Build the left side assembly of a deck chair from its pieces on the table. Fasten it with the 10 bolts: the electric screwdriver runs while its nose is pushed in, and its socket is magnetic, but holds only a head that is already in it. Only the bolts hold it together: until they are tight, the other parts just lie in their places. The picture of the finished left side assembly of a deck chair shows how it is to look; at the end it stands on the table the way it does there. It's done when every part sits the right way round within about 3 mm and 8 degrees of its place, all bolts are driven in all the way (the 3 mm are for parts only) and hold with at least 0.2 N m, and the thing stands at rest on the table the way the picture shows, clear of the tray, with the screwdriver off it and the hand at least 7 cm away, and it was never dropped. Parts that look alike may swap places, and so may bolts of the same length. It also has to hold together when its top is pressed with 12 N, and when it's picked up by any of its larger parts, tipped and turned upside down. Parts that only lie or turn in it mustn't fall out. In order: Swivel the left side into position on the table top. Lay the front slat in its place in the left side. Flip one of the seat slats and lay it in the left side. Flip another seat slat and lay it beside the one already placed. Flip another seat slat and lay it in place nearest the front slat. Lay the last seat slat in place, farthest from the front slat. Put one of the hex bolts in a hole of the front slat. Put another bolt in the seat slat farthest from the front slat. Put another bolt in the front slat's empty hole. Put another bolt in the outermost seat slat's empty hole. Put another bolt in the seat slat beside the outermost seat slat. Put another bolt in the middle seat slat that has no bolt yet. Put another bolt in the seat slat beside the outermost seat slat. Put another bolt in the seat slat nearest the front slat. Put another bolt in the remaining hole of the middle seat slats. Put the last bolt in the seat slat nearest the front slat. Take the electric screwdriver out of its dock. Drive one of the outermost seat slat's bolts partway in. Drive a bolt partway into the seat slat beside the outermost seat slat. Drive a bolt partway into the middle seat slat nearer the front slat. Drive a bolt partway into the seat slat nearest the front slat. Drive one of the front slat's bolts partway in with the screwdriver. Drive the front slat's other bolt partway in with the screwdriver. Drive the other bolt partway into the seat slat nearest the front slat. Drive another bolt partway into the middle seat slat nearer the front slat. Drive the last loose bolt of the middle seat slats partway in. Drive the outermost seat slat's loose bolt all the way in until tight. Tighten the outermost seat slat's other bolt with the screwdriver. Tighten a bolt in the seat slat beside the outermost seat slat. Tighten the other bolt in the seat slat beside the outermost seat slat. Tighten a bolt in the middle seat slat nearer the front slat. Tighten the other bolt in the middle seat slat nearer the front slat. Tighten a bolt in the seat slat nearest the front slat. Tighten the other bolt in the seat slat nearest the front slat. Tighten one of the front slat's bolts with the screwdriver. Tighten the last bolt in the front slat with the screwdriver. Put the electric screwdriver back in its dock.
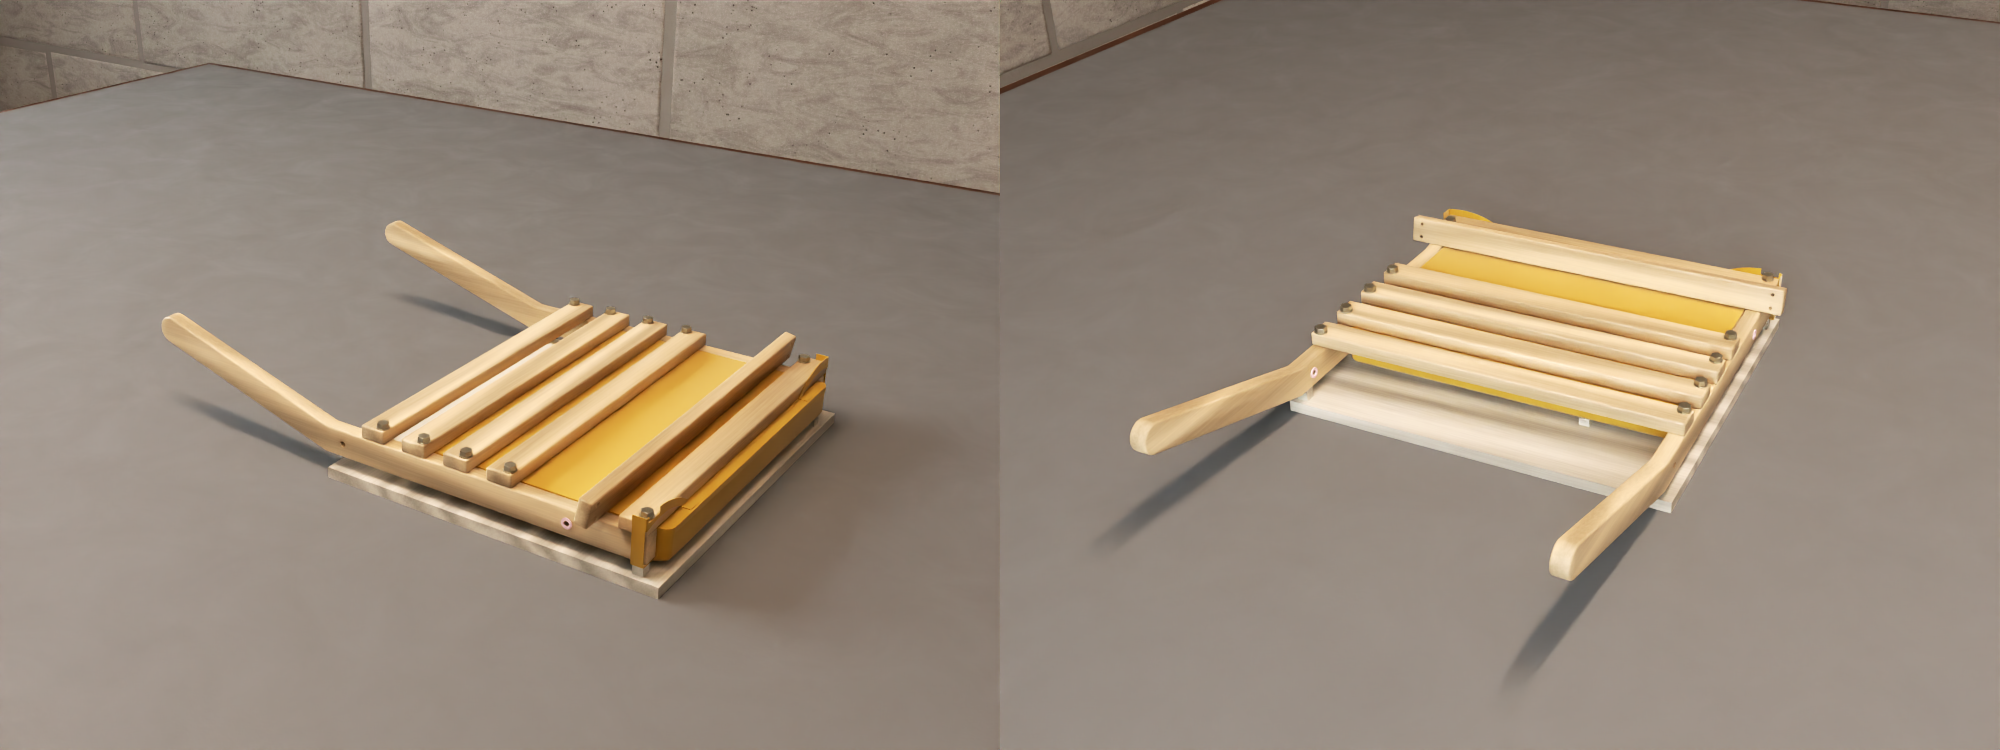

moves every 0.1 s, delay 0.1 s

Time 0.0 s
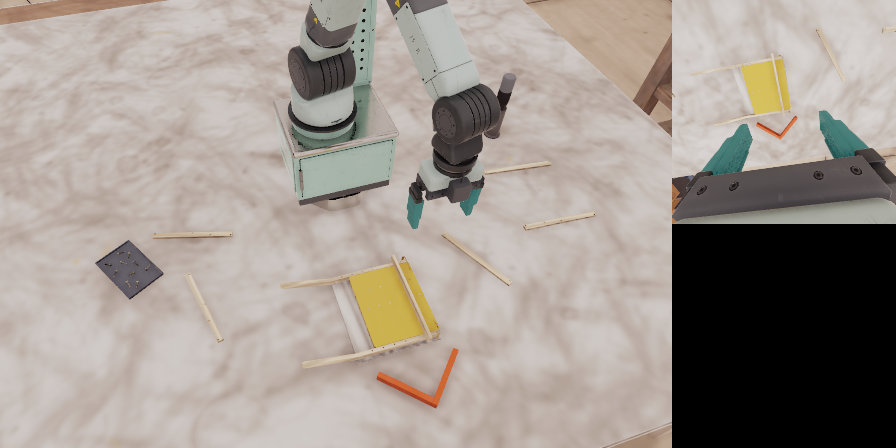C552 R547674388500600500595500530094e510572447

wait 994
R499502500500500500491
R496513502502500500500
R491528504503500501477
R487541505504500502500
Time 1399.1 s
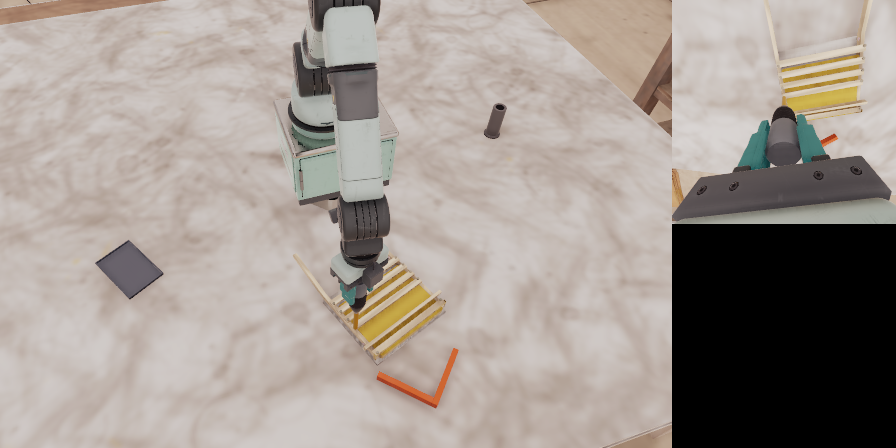C552 R510706367500600501578499562036e502587420

hold
R499499500
R500496501
hold
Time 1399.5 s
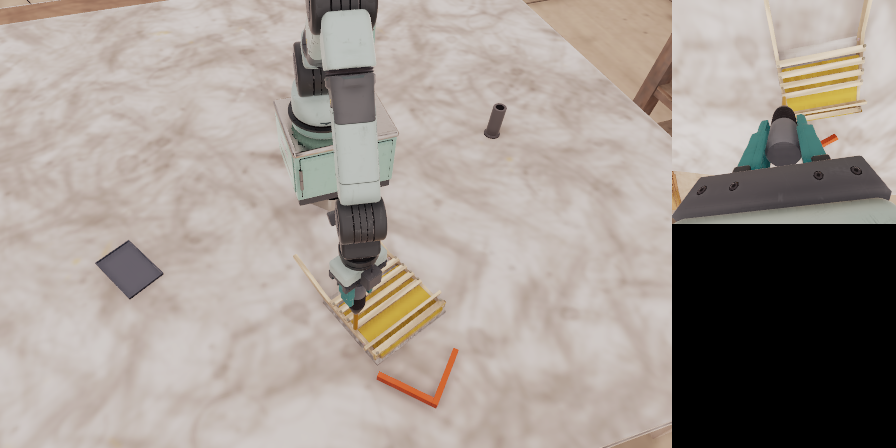C552 R510706366500600501578499562036e502587420

R499501499
R498506498
hold
R500498500
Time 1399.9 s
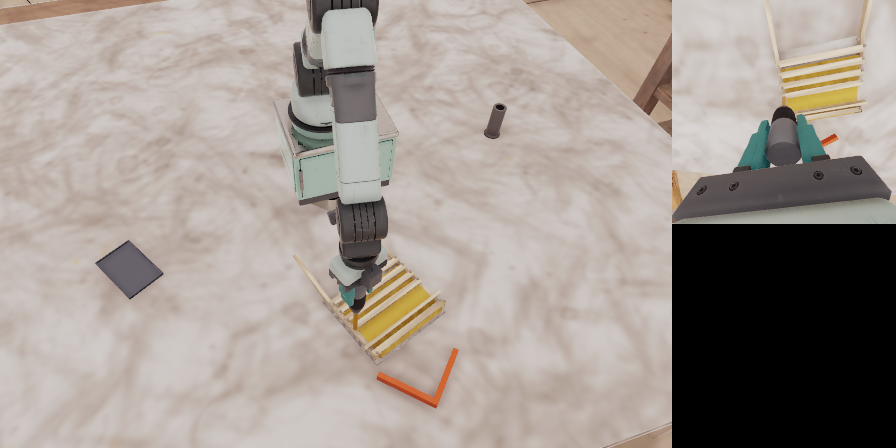C552 R510707366500600502578499563036e501587419

R501495501
hold
R499501499
R498506498
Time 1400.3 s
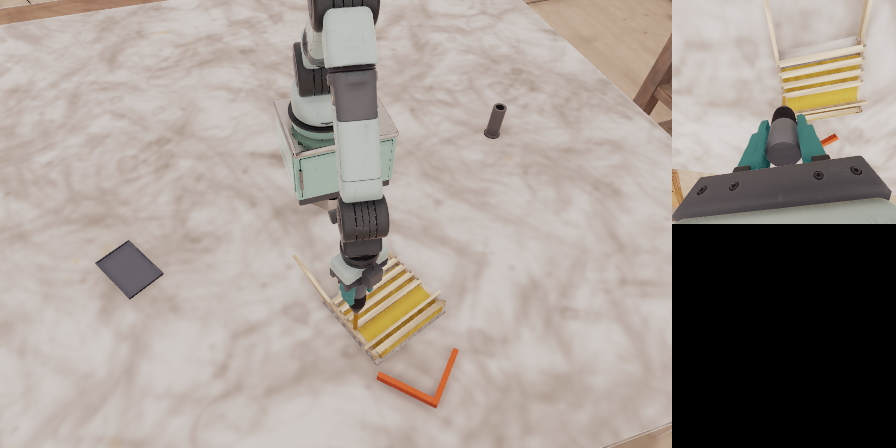C552 R510706366500600501578499562036e502587420

R498506499
R499499501
R500496501
R500498501
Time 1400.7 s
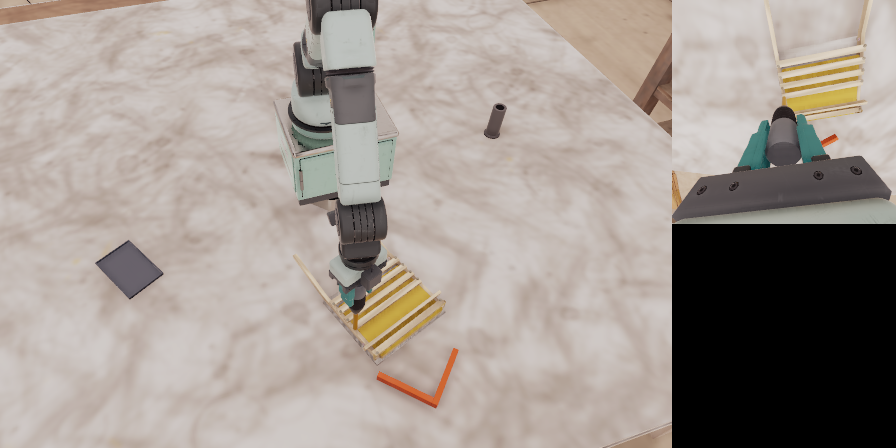C552 R510706366500600501578499563036e501587419

R499501500
R498506498
hold
R500499500
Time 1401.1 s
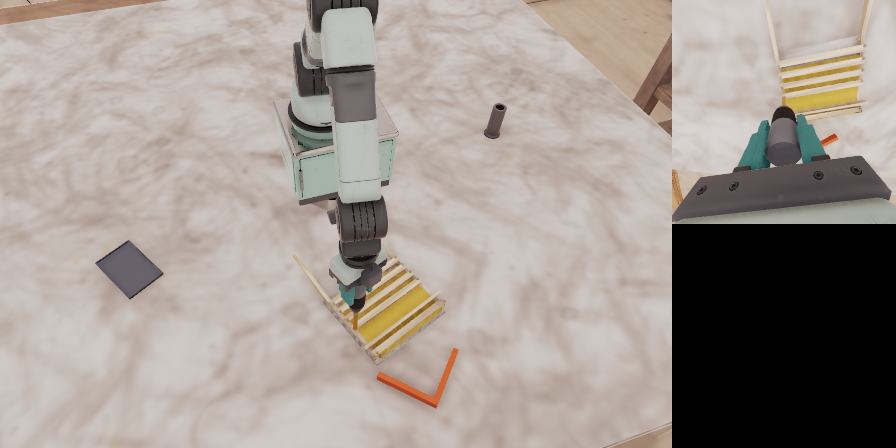C552 R510707366501600502578498563036e501587419

R501496501
R500498501
R499501500
R497506498
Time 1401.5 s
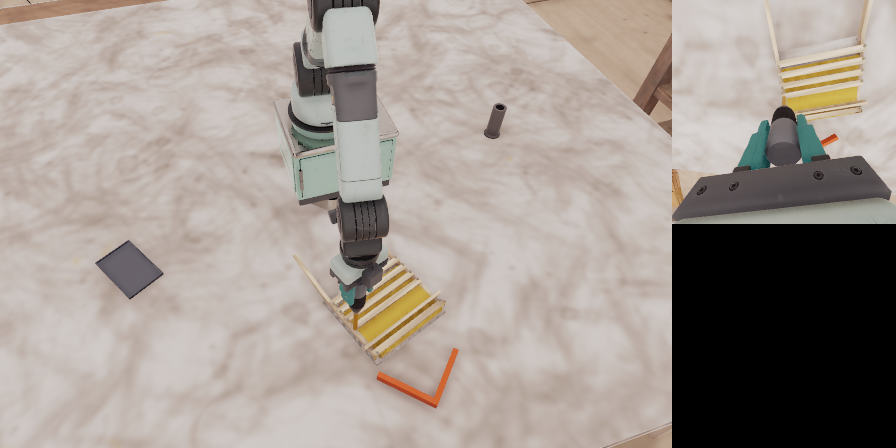C552 R510706367500600501578499562036e502587420

R498505498
R500498500
R501495501
hold
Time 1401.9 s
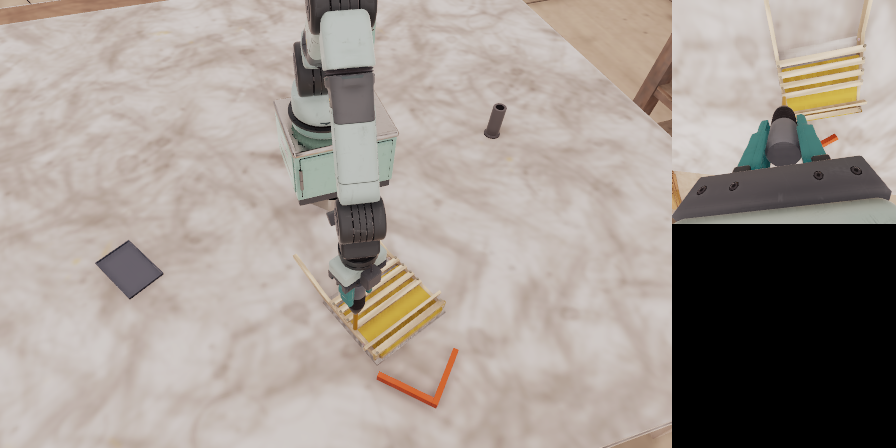C552 R510706366501600502578499562036e501587419

R499501499
R497506498
hold
R500499500
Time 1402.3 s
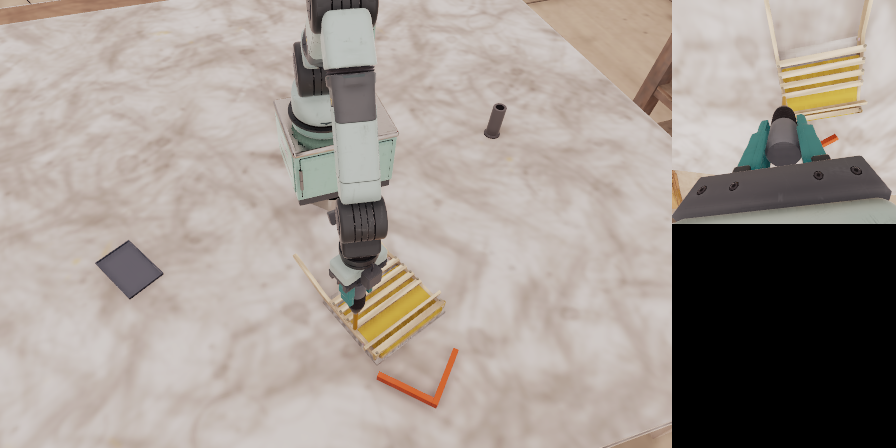C552 R510707366501600502578498563036e501587419

R501496501
hold
R499501499
R497506498
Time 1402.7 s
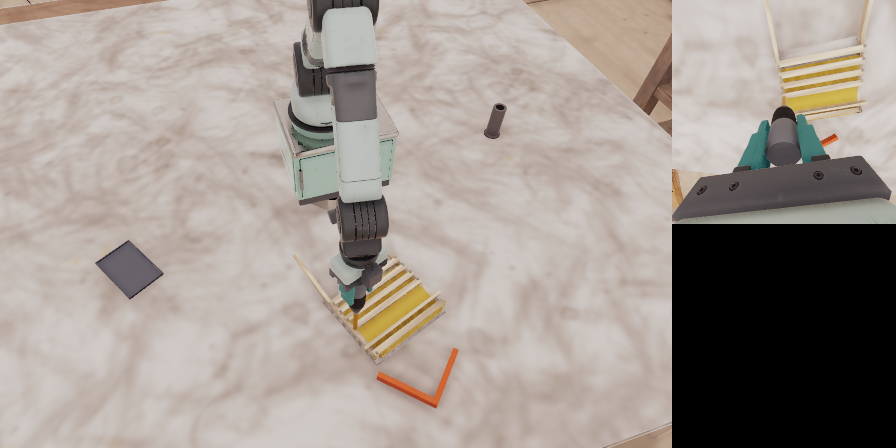C552 R510706367500600501578499562036e501587419

R498506499
R501498501
R502495502
R501498502
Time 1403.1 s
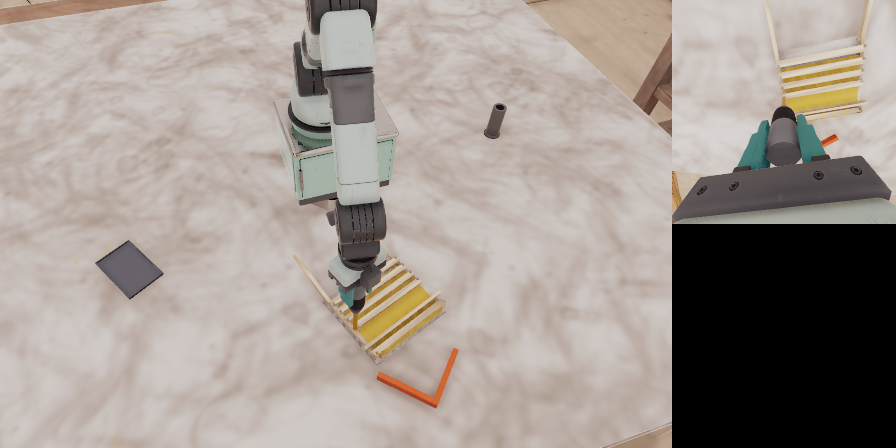C552 R510706367500600501578499562036e502587420

hold
hold
hold
hold
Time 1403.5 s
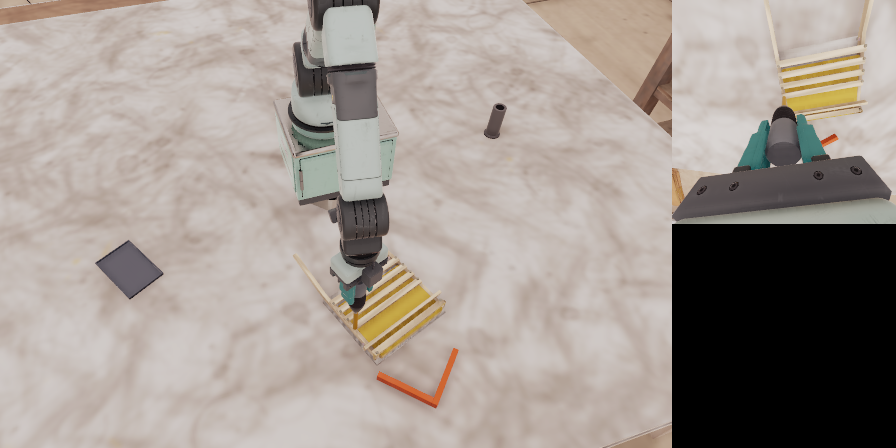C552 R510706367500600500578500562036e502586420

hold
hold
hold
R499499499
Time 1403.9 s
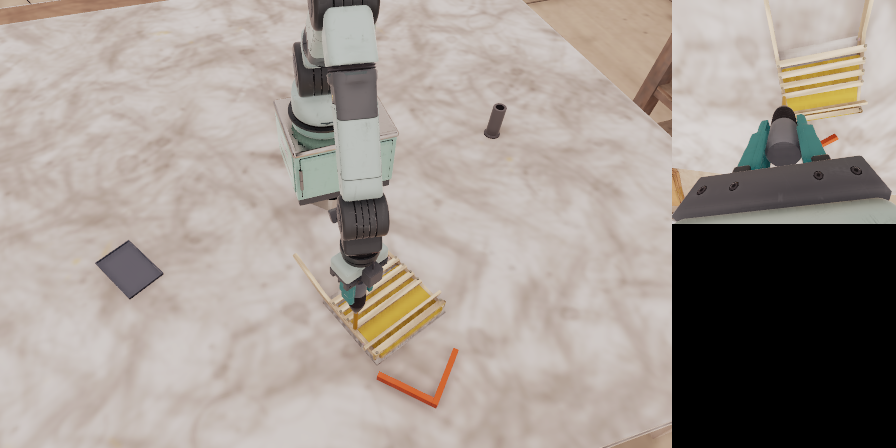C552 R510706367500600500578500562036e502586420

R498501499
R497505498
R497507498500500501500
R499501500
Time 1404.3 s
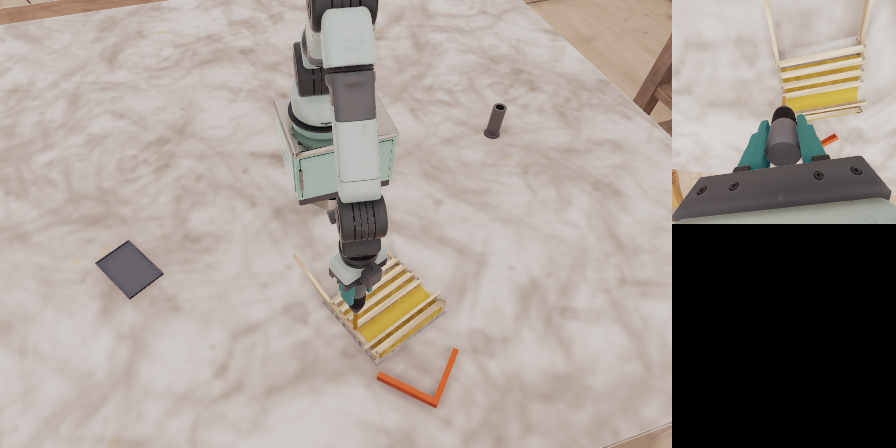C552 R510707367501600501578499563036e501587419

R501496502
hold
R501498501
hold
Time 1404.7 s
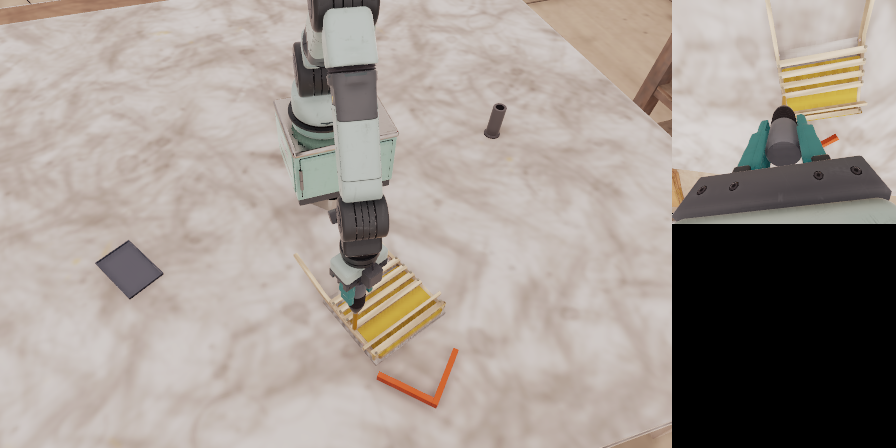C552 R510706367500600501578500562036e502587420

hold
R500499500
hold
hold
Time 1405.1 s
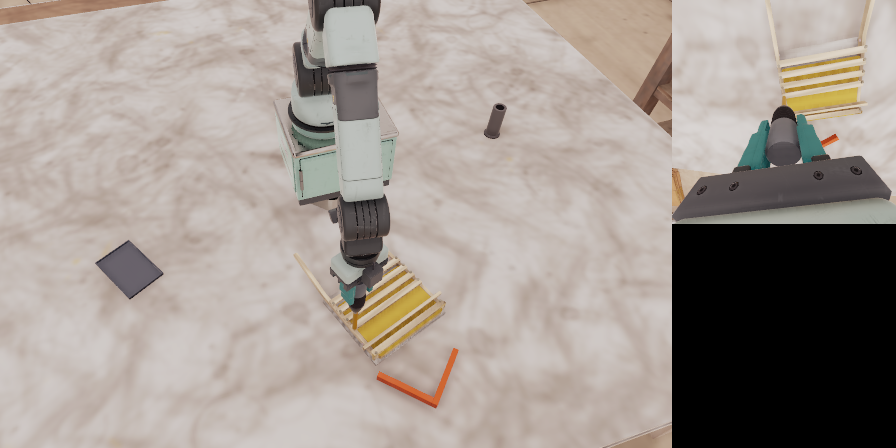C552 R510706367499600501578500562036e502587420

hold
R499499500
R499500499
R498503498
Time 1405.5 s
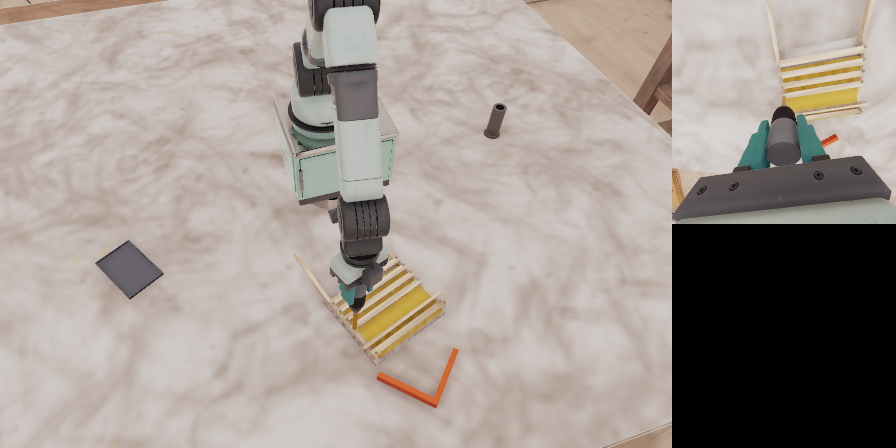C552 R510706367500600501578500563036e502587420

R497506498
R498503500
R501496501
R502496502
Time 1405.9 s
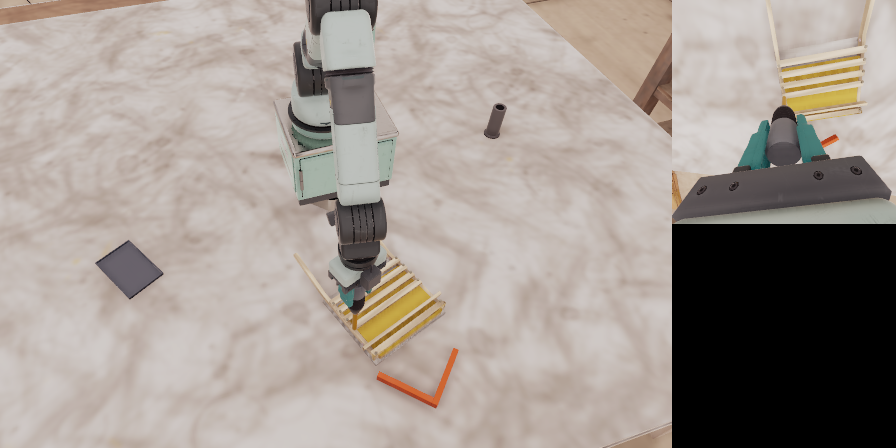C552 R510706366500600501578499562036e502587420

R501498501
hold
hold
hold
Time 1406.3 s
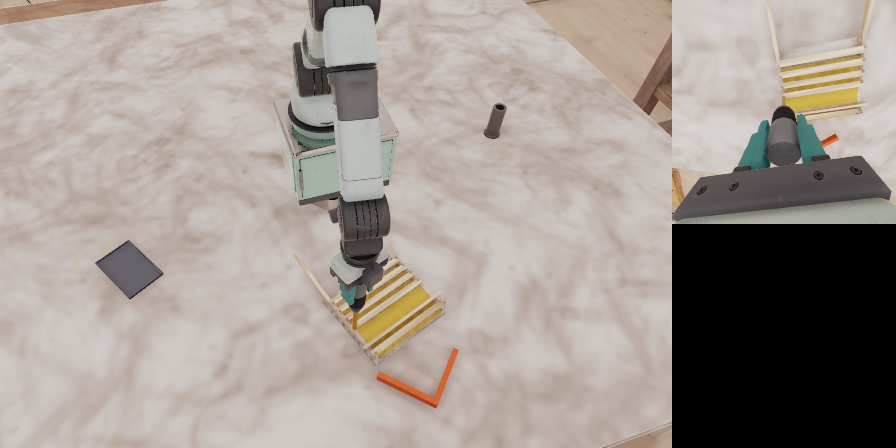C552 R510706367499600501578500562036e502587420

hold
hold
hold
hold
